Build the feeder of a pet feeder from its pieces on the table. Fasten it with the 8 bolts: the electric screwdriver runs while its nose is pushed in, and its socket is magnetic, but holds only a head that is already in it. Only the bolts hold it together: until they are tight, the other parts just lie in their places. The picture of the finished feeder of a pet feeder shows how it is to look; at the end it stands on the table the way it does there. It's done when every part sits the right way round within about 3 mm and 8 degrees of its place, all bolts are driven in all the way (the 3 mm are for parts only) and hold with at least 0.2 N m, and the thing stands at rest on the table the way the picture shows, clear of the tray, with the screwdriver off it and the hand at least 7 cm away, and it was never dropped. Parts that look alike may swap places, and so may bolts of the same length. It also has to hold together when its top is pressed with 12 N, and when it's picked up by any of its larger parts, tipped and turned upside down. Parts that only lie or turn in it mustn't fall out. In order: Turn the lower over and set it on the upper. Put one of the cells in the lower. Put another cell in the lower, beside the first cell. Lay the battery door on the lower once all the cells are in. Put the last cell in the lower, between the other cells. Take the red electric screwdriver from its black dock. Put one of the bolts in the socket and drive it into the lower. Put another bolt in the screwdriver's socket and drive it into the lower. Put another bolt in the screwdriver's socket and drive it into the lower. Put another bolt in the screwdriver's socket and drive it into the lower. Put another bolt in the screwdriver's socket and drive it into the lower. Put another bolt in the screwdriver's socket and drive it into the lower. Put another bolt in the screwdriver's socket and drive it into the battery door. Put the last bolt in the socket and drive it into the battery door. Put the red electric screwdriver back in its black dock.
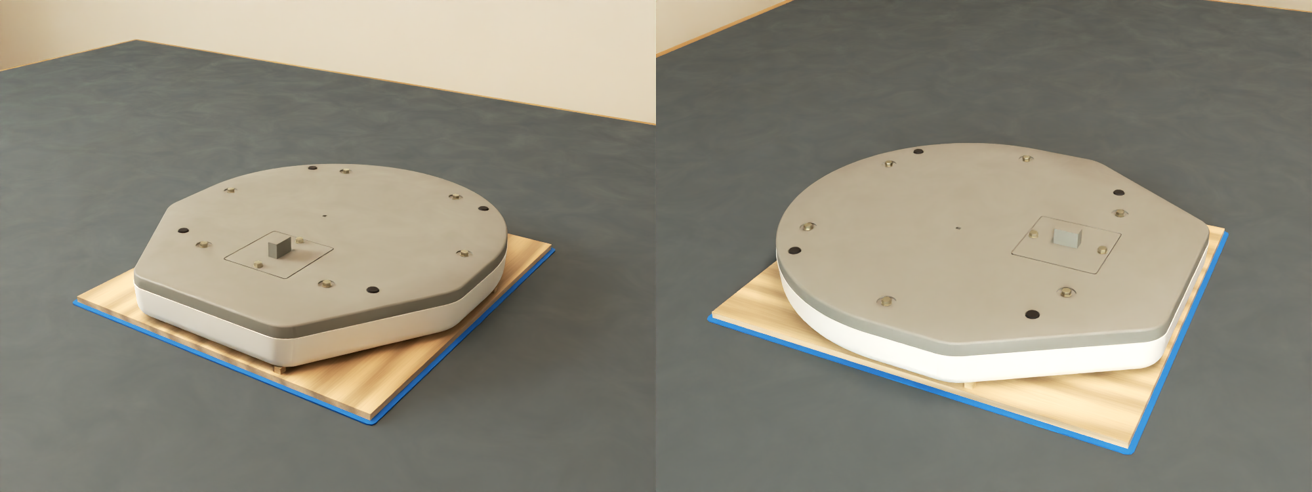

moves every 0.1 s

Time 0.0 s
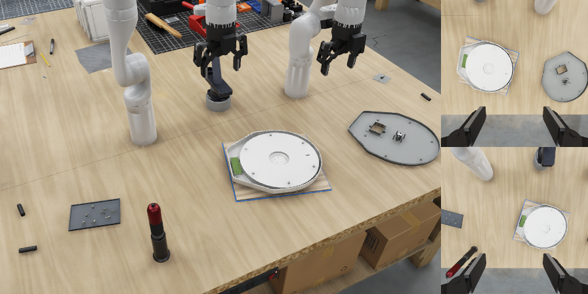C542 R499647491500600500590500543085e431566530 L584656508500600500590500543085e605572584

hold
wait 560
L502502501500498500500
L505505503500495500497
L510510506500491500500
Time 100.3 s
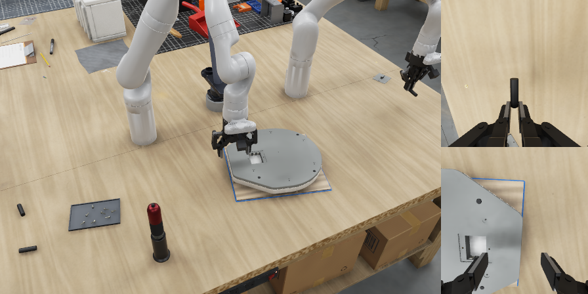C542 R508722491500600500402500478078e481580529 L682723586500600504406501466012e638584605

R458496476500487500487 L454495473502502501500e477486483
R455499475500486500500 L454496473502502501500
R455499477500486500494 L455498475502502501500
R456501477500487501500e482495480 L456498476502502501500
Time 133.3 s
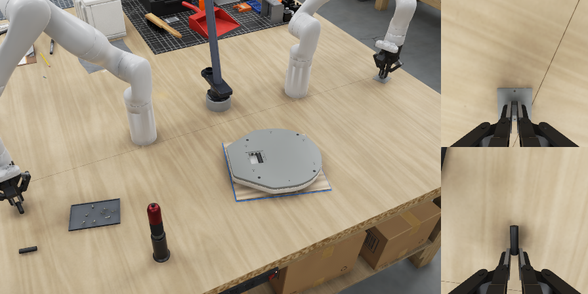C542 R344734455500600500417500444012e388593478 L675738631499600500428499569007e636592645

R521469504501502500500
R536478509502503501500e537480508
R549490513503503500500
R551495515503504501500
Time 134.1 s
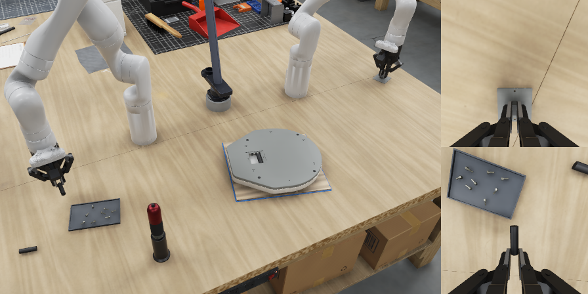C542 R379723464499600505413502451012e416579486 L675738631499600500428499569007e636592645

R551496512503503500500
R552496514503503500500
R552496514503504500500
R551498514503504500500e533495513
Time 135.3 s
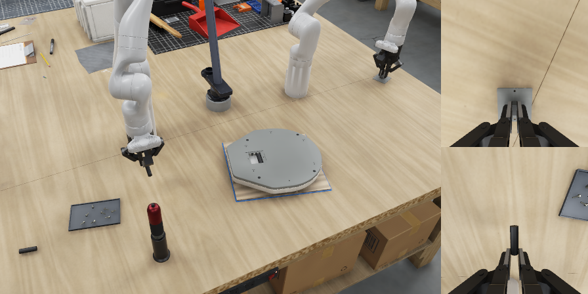C542 R443720480497598517406503466012e451572505 L675738631499600500428499569007e636592645

R550497512503503501500
R550497512503503501500
R551497513503504500500
R552496514503504500500
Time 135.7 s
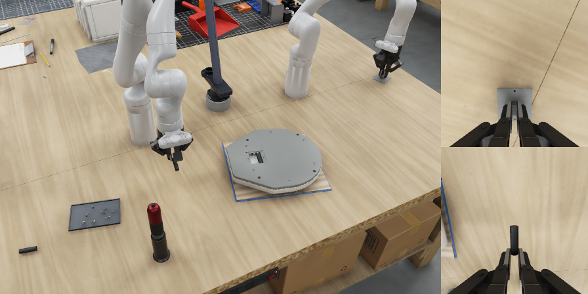C542 R464718486497598521404503472012e459573510 L675738631499600500428499569007e636592645

R552495514502503500500
R551496513502503501500e523506510
R550497513503504501500
R550497512503504500500
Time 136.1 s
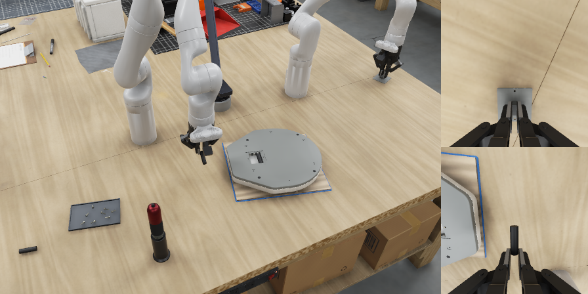C542 R486716491496597524403502477012e468576514 L675738631499600500428499569007e636592645

R551498513503504500500
R551498513503503501500
R551498514503503501500
R550498514502504501500e526513507
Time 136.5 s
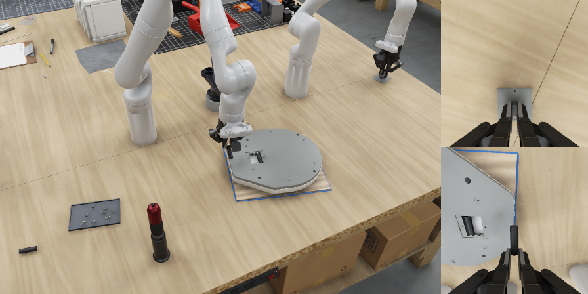C542 R508715496496596528402501482012e478580515 L675738631499600500428499569007e636592645

R545505513502503500500
R535515509502502500500
R522521505502502500500
R510519502
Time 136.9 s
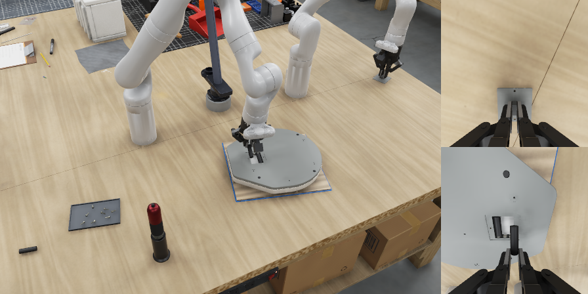C542 R523720501495595531401500485012e490587516 L675738631499600500428499569007e636592645

R502512499
hold
R499501499
hold
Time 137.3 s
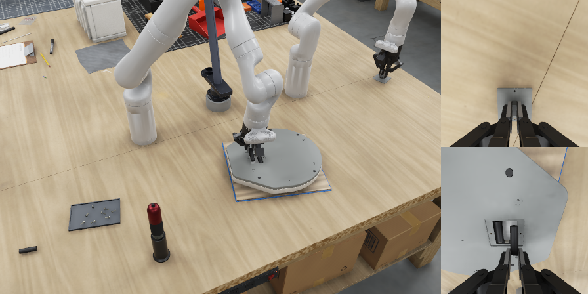C542 R523723501496595531401501486012e491589514 L675738631499600500428499569007e636592645

hold
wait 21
R501503500500500501500
R502507500
R502509501501500501500
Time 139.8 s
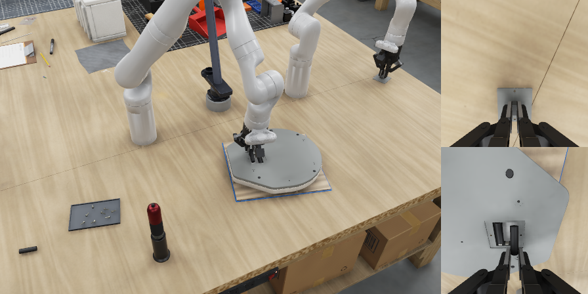C542 R524725500495595531401500485012e492590514 L675738631499600500428499569007e636592645

R502508501501500501500
R501506500
R501504499
R500502499
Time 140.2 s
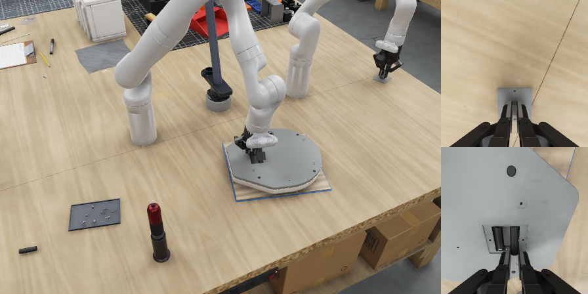C542 R524727501494595532401499485012e495592513 L675738631499600500428499569007e636592645

hold
hold
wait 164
R500500500500500500514
R500500500500500500506
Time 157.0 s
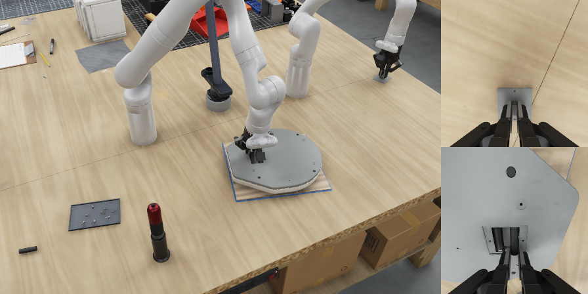C542 R524727500494595532401499485012e495592513 L675738631499600500428499569007e636592645

hold
hold
hold
hold
R500499500
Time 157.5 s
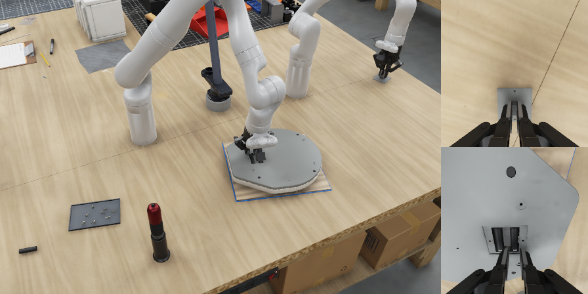C542 R524727500494595532401499485018e495592513 L675738631499600500428499569007e636592645

R500493500
R497486499
R489481493499497499500
R478483487499494498504
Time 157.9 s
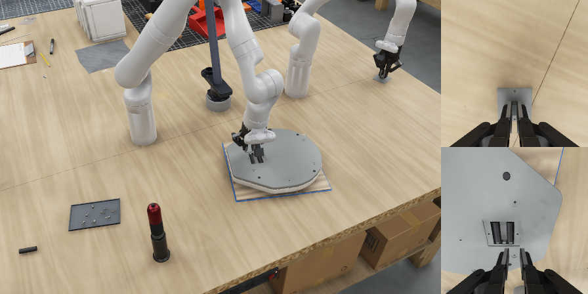C542 R521722499494595531402500483018e491589514 L675738631499600500428499569007e636592645

R466490481499491497500
R457499478499488496500e479489490
R453502475498487496500
R453502475498487496500
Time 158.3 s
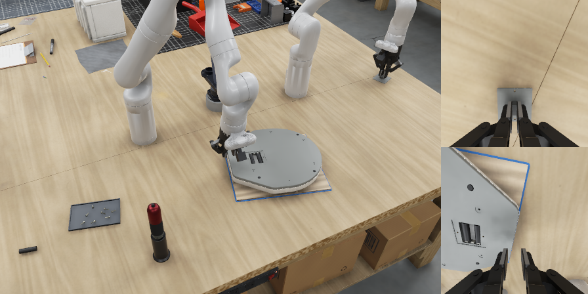C542 R503721489495596528406505466022e482583510 L675738631499600500428499569007e636592645

R453501475498487496500
R452502476498487496500
R453501476498488496500
R454500476498488497500
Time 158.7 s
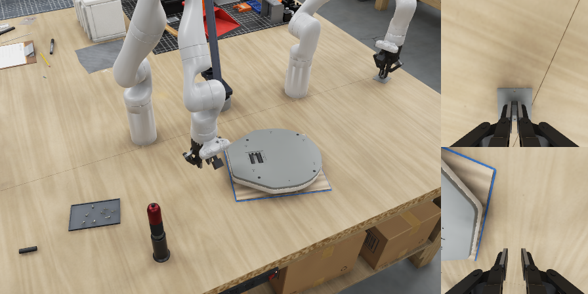C542 R483721479497597525414510449022e471580503 L675738631499600500428499569007e636592645

R455498475497487497500
R455498475497487497504
R454500474498487497500
R453502475498487498500
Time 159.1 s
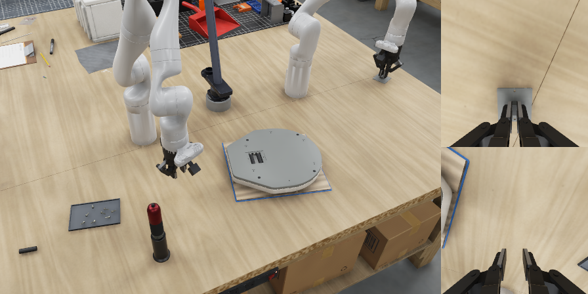C542 R464721469497598521426512433026e460578497 L675738631499600500428499569007e636592645

R453501475498487498497e480500486
R454499476498487497500
R454500475497487497500
R454501475497487498500
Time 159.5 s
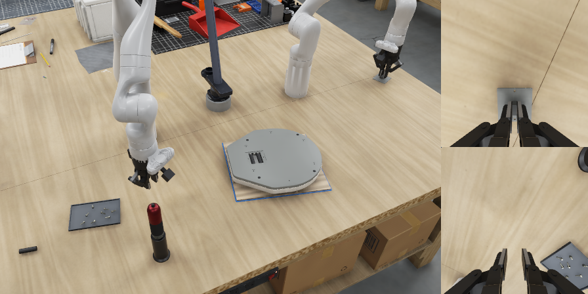C542 R444721459498598517441513420024e450578491 L675738631499600500428499569007e636592645

R454501475498487498500
R454501475498487498500
R454502474498487498500
R455501475497487498505e477506485
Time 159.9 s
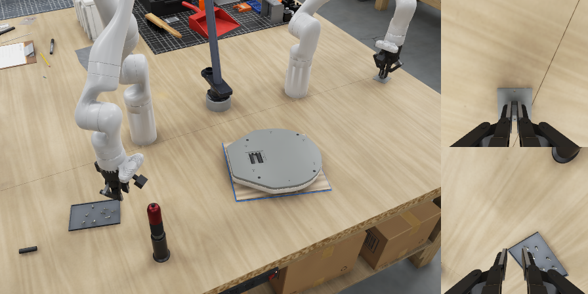C542 R425722448498599514458512410024e439579484 L675738631499600500428499569007e636592645

R454501475497487498500
R454500476497488499500
R453501475498487499500
R453501475498487499497
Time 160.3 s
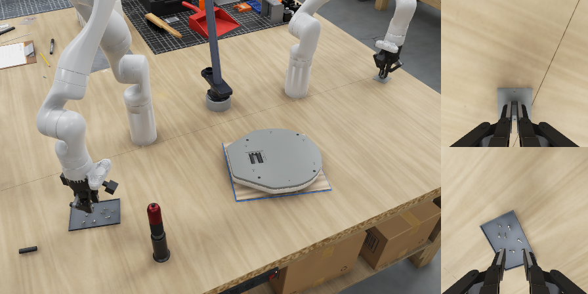C542 R405722438498599510477509403029e428582479 L675738631499600500428499569007e636592645

R454502475498487498500
R455500474497487498500
R454500475497487499500
R454501474497487499500
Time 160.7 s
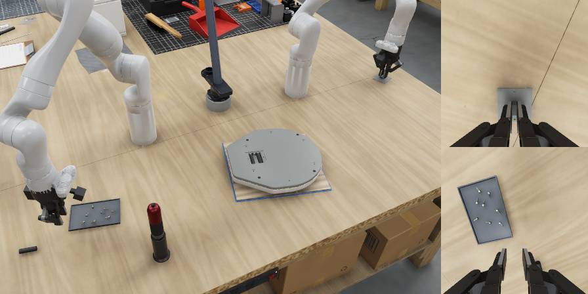C542 R386722428499600506496506400026e414587474 L675738631499600500428499569007e636592645

R455502475497487499500
R454502474497487499500e471517489
R455502474497487499500
R459506476498489500500
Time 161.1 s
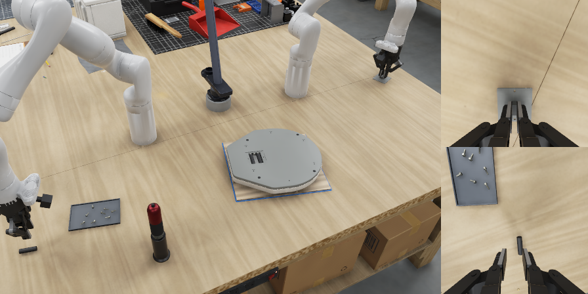C542 R367723417500600502515502401026e401594469 L675738631499600500428499569007e636592645

R469516483498492500500
R481524489499494500500
R490524496499497500500
R498515498
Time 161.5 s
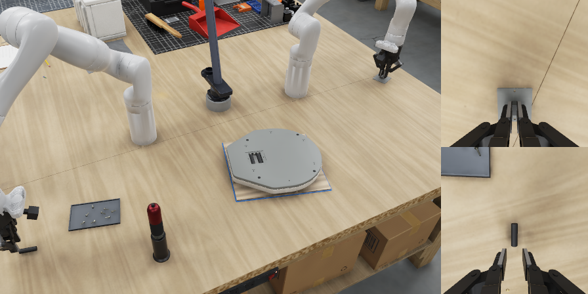C542 R359732413500600501522501403026e392603465 L675738631499600500428499569007e636592645

R500507500
hold
hold
hold
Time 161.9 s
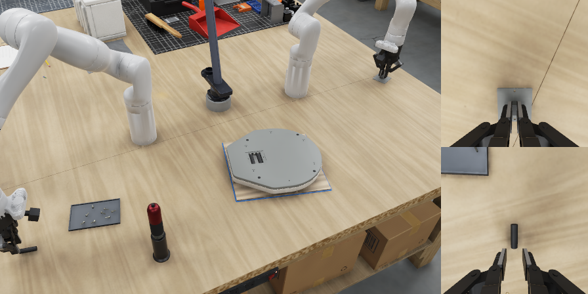C542 R360733413500600501522501402026e392603464 L675738631499600500428499569007e636592645

hold
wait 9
R500501500
R499504500
R499508501
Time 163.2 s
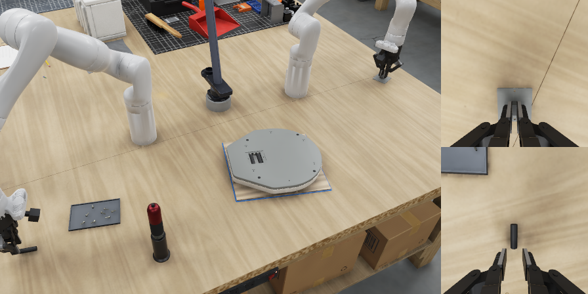C542 R359734413500600501522501402026e392603464 L675738631499600500428499569007e636592645

R499511501499500500500
R499510500
R499508500
R500504500
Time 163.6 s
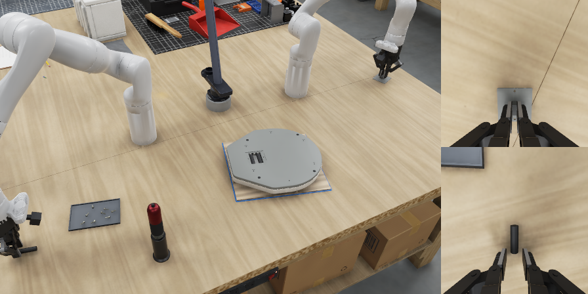C542 R359738413500600500522500402026e390605463 L675738631499600500428499569007e636592645

R500502500
hold
R500500500500500500482
hold
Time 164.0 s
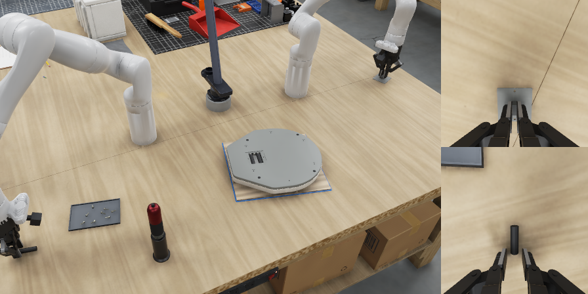C542 R359738413500600500522500402016e390605463 L675738631499600500428499569007e636592645

hold
R500500500
hold
R500500500500500500495
hold
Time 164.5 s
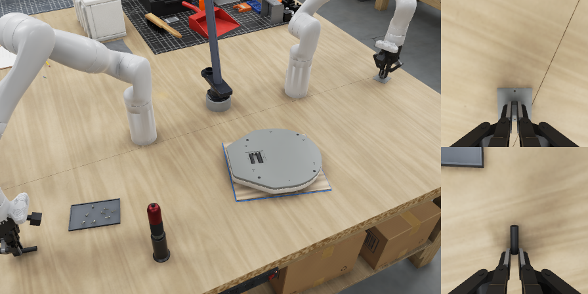C542 R359738413500600500522500402012e390605463 L675738631499600500428499569007e636592645

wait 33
R500497500
R500492500
R502482501
R507472504500498500500
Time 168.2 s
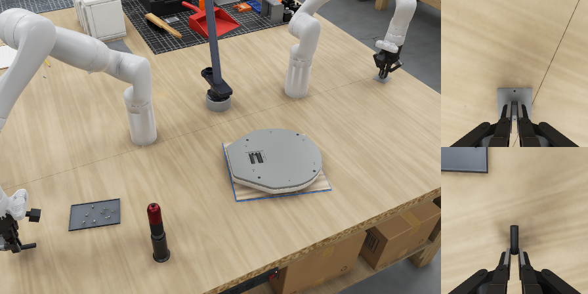C542 R360733414500600500522500403012e391603465 L675738631499600500428499569007e636592645

R518469508499495500500
R533478514499492500500
R544490519499489500500
R547495521498488500500e524476519
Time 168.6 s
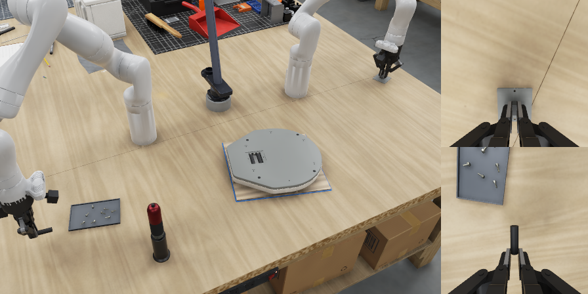C542 R374725420500600497535498406012e398593473 L675738631499600500428499569007e636592645

R547497523498488500500
R548498523498488500500
R549498523498488500500
R549497522498488500500
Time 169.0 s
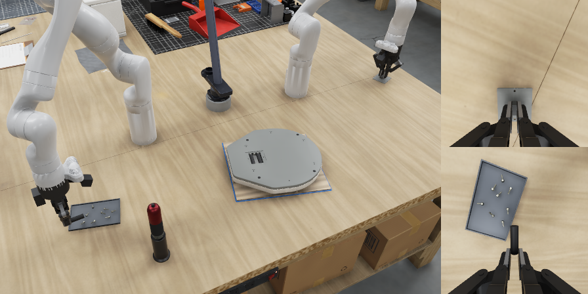C542 R394724429500600494551495414012e407584481 L675738631499600500428499569007e636592645

R548497523498488500500
R548495523498488500500
R548495524498488500500
R548496524498488501500
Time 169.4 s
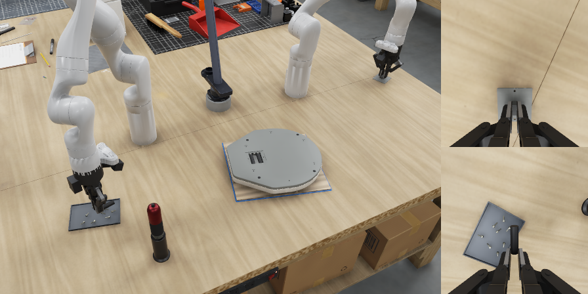C542 R415722439501600491565493425012e416578489 L675738631499600500428499569007e636592645

R549497524498488501500
R549495523497488501500e527489519
R548495523498488501500
R547495522498488501500
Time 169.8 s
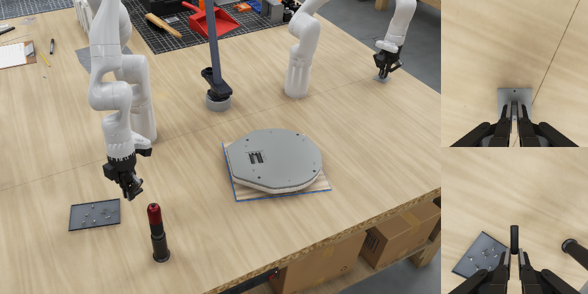C542 R435721448501599488578492437012e427573496 L675738631499600500428499569007e636592645

R547496522498487501500
R547497522497487501500
R547497523498488501500
R547496523498488501500
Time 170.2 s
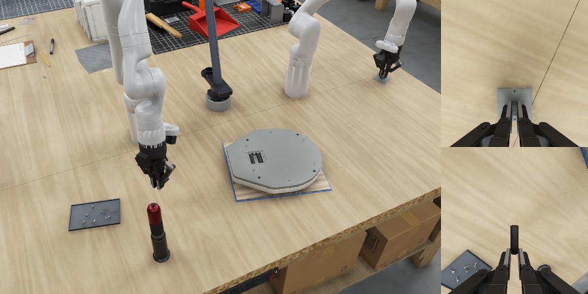C542 R455719458501599484588491453012e437571503 L675738631499600500428499569007e636592645

R548495523498488501500
R548496523498488501500
R548497522497488501500
R548498522497488501500e527501516
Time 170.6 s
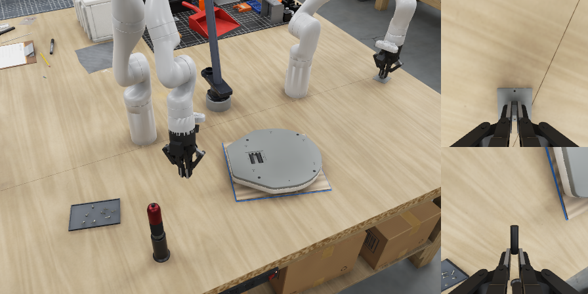C542 R475718467502598481595492469012e446570510 L675738631499600500428499569007e636592645

R548497522498488502500
R547497522498488502500
R547497521497488502500
R547497522497488502500
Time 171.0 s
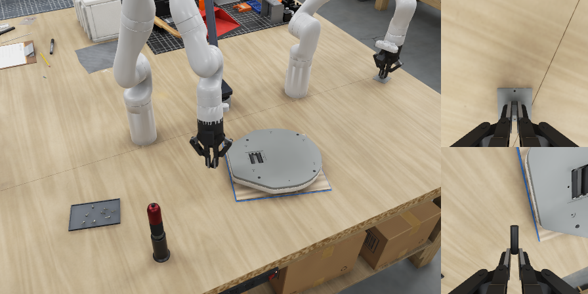C542 R495716476503597477599494486012e457571516 L675738631499600500428499569007e636592645

R549497522497488502500
R550497522498488503500
R550497522497488503500
R548498522497488503500
